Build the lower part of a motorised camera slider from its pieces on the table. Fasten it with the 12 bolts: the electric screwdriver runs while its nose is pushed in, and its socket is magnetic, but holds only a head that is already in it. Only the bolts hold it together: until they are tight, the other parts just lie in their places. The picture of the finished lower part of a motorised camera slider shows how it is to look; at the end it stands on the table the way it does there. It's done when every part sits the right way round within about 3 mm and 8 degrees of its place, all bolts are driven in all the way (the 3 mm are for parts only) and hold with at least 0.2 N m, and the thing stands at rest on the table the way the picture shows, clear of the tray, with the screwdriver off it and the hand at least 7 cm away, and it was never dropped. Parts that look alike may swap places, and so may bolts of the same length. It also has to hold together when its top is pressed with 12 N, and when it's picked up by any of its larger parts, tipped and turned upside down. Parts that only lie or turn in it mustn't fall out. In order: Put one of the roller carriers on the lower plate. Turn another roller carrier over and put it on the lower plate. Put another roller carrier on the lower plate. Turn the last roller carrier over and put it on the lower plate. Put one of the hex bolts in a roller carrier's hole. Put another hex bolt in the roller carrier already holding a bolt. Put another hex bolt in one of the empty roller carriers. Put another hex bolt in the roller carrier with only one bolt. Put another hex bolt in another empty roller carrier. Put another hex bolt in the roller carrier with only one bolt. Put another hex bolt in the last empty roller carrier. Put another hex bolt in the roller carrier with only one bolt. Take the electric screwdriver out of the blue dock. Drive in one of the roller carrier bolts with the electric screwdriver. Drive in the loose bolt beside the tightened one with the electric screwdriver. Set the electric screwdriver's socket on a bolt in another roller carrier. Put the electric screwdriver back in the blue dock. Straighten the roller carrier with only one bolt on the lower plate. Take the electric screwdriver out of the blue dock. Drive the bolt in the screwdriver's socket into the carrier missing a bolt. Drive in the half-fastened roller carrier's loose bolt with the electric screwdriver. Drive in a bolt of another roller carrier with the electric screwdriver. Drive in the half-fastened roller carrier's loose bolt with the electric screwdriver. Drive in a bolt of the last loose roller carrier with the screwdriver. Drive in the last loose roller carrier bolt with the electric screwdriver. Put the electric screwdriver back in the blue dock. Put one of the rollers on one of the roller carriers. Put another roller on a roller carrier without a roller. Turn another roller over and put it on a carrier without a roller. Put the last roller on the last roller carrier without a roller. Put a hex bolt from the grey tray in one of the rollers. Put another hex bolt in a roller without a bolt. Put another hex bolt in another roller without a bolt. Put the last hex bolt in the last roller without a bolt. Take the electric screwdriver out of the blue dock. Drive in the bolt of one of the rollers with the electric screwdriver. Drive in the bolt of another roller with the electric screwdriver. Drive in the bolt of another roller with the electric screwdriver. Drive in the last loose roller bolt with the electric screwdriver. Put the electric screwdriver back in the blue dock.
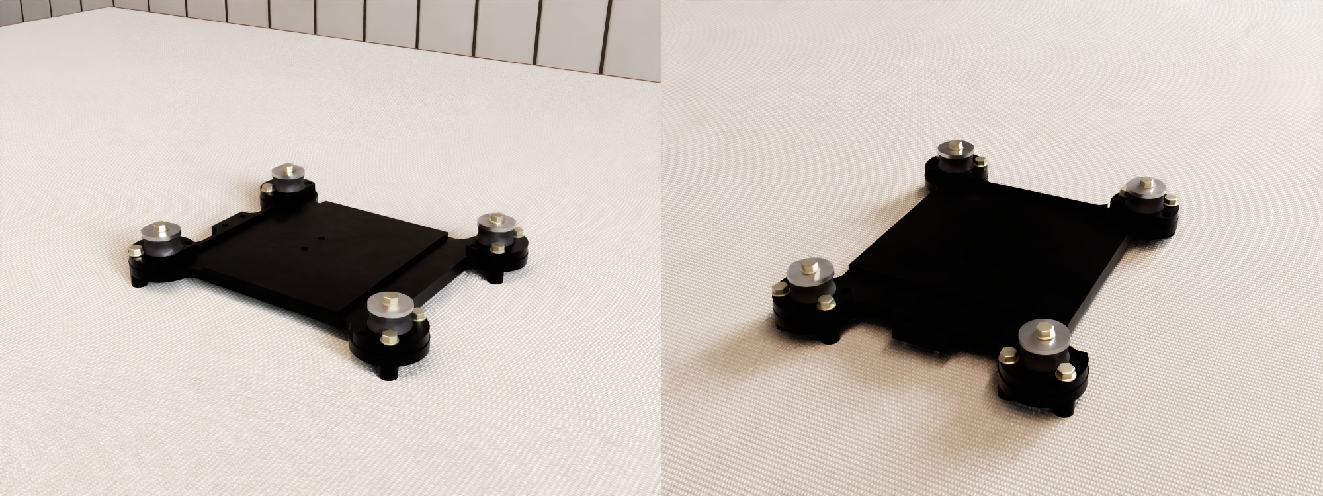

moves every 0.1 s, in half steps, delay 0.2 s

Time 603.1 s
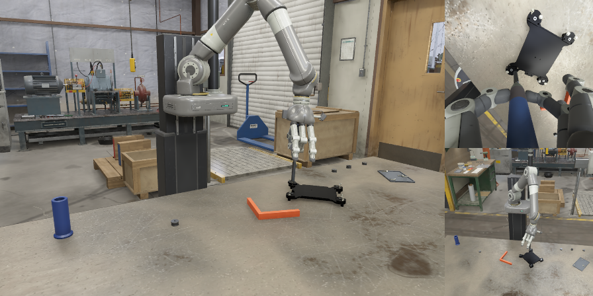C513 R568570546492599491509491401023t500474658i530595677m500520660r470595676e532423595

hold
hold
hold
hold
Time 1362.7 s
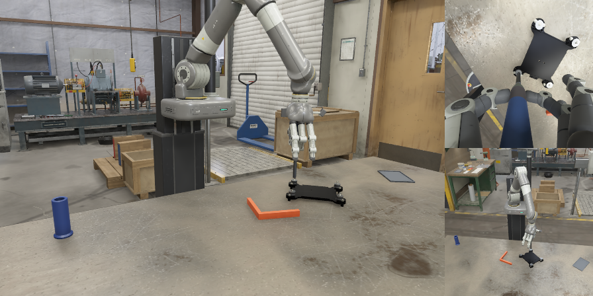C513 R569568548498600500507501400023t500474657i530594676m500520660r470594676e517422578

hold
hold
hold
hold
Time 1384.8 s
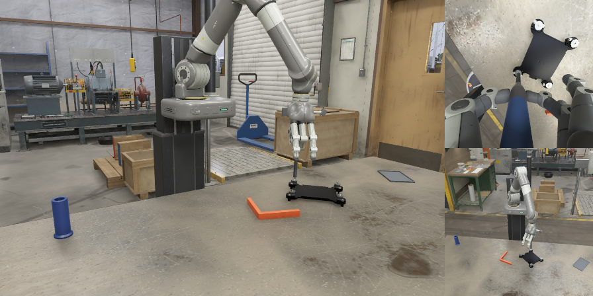C513 R570568547498600501507501400023t500474657i530594676m500520660r470594676e517422578

hold
R500498500
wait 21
R500502500
R500504500
R500502500
hold
hold
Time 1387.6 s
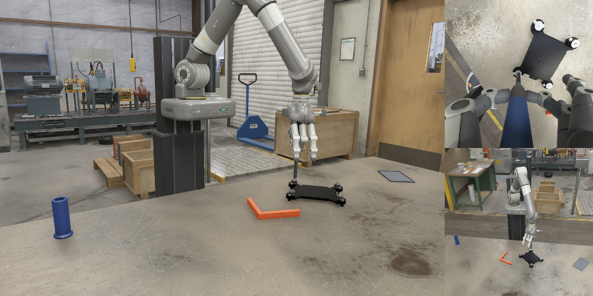C513 R570568547498600501507501400023t500474657i530594676m500520660r470594676e517422578

hold
hold
hold
hold
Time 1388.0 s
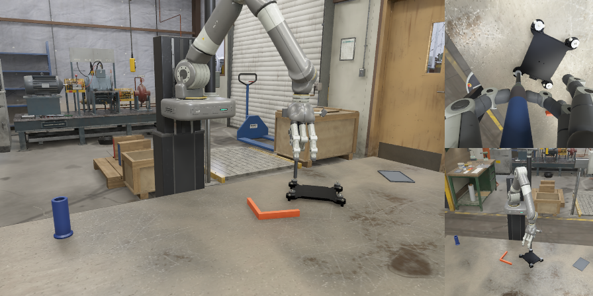C513 R570568547498600501507501400023t500474657i530594676m500520660r470594676e517422578

hold
hold
hold
hold
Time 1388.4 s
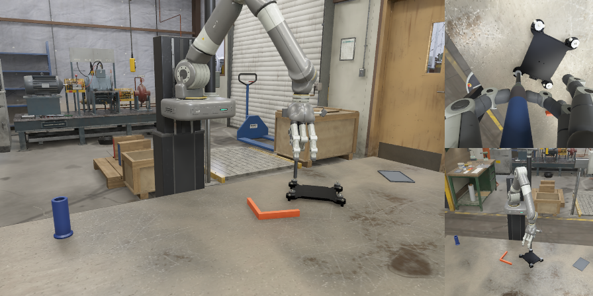C513 R570568547498600501507501400023t500474657i530594676m500520660r470594676e517422578

hold
hold
hold
hold
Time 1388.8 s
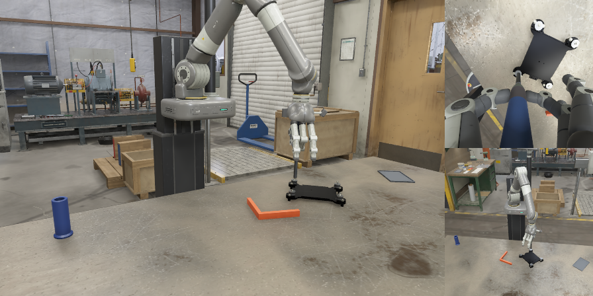C513 R570568547498600501507501400023t500474657i530594676m500520660r470594676e517422578

hold
hold
hold
hold
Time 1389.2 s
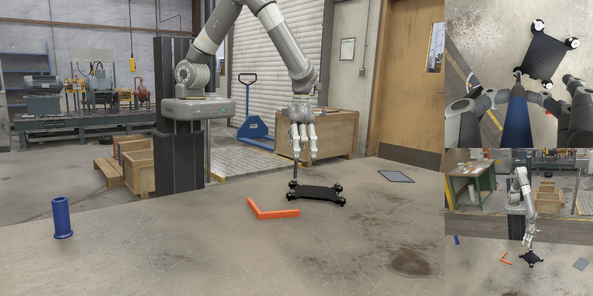C513 R570568547498600501507501400023t500474657i530594676m500520660r470594676e517422578

hold
hold
hold
hold
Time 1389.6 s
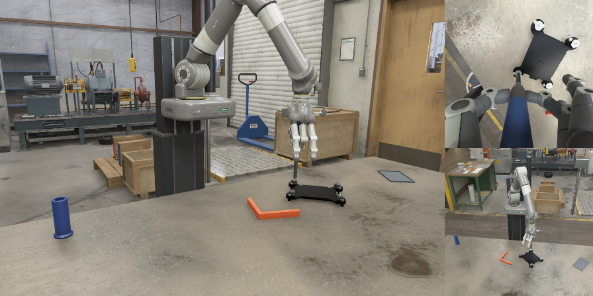C513 R570568547498600501507501400023t500474657i530594676m500520660r470594676e517422578

hold
hold
hold
hold
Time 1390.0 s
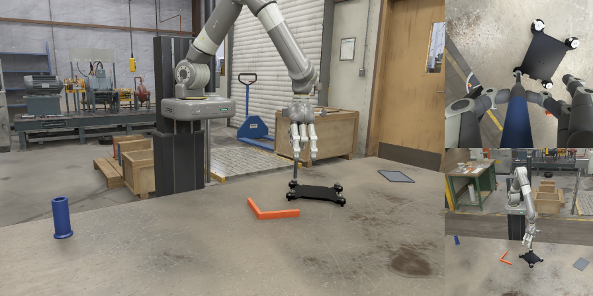C513 R570568547498600501507501400023t500474657i530594676m500520660r470594676e517422578

hold
hold
hold
hold
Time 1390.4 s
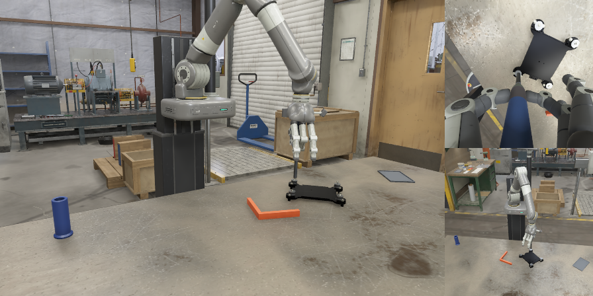C513 R570568547498600501507501400023t500474657i530594676m500520660r470594676e517422578

hold
hold
hold
hold
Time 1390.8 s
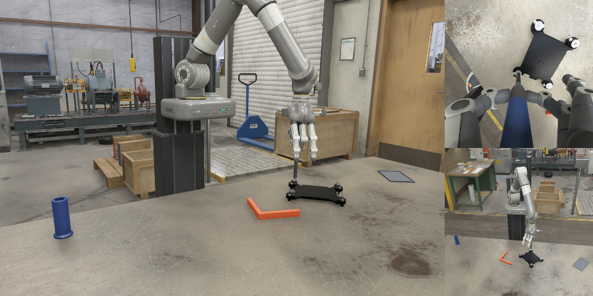C513 R570568547498600501507501400023t500474657i530594676m500520660r470594676e517422578

hold
hold
hold
hold
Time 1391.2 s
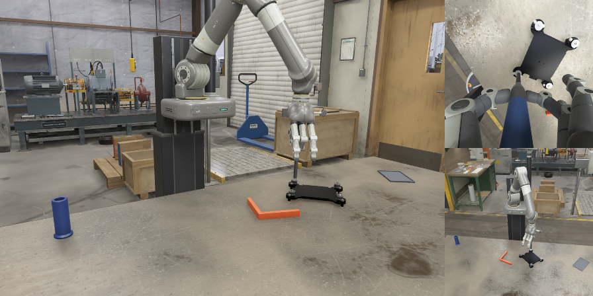C513 R570568547498600501507501400023t500474657i530594676m500520660r470594676e517422578

hold
hold
hold
hold
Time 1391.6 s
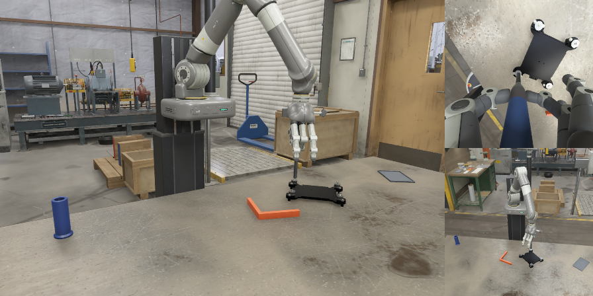C513 R570568547498600501507501400023t500474657i530594676m500520660r470594676e517422578

hold
hold
hold
hold
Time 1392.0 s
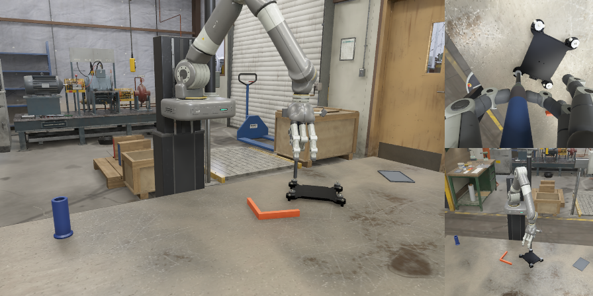C513 R570568547498600501507501400023t500474657i530594676m500520660r470594676e517422578

hold
hold
hold
hold
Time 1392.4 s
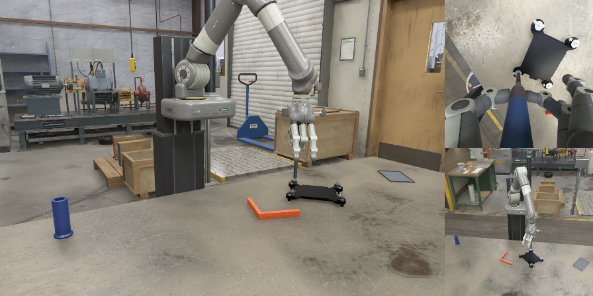C513 R570568547498600501507501400023t500474657i530594676m500520660r470594676e517422578

hold
hold
hold
hold
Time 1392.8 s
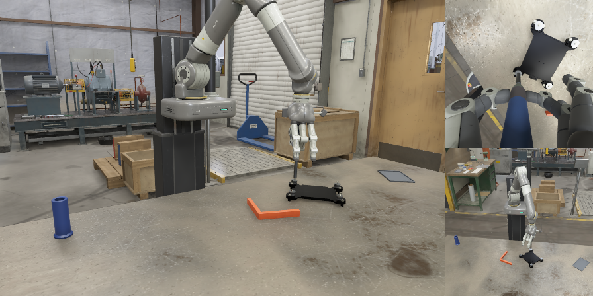C513 R570568547498600501507501400023t500474657i530594676m500520660r470594676e517422578

hold
hold
hold
hold
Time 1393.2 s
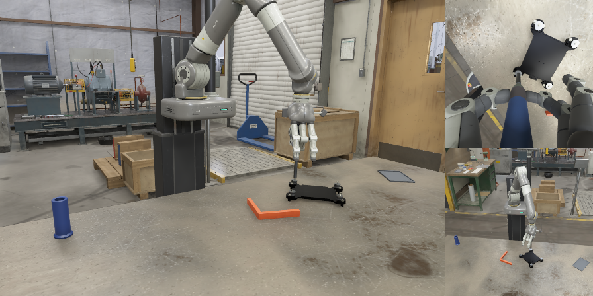C513 R570568547498600501507501400023t500474657i530594676m500520660r470594676e517422578

hold
hold
hold
hold
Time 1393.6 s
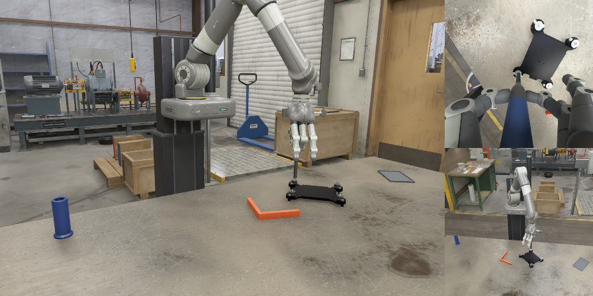C513 R570568547498600501507501400023t500474657i530594676m500520660r470594676e517422578

hold
hold
hold
hold
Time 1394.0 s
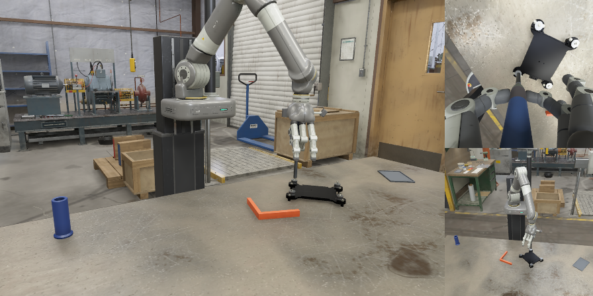C513 R570568547498600501507501400023t500474657i530594676m500520660r470594676e517422578

hold
hold
hold
hold
